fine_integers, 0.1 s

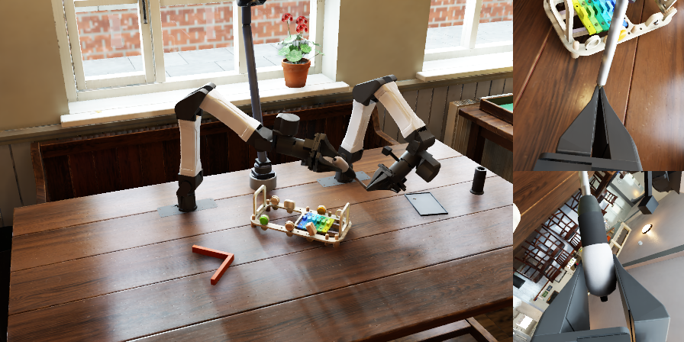R 345 121 217, 60 79 -14, -57 53 62, 34. L 327 243 106, 2 -77 -64, -99 -11 10, 2. Camera 1708 -642 952, -84 30 -44, 34 94 -1
34511,12099,21722,-2267,18436,11675,3396,32669,24285,10578,18129,-15568,7490,190

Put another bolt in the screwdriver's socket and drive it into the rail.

34583,12032,21645,-2210,18476,11643,2396,32740,24211,10507,18253,-15628,7512,0
